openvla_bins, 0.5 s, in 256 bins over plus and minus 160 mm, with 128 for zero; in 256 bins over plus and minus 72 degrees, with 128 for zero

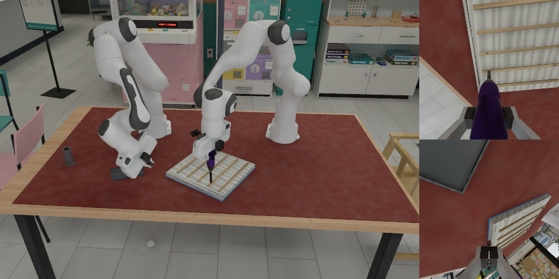R -269 110 1547, 56 57 60, 45 -82 36, 2. L 7 62 1437, -3 84 55, 64 -40 65, 35. Camera 973, 0 -86 -51

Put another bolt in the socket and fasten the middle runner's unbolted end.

159 130 112 176 169 147 0 128 128 128 128 128 128 81
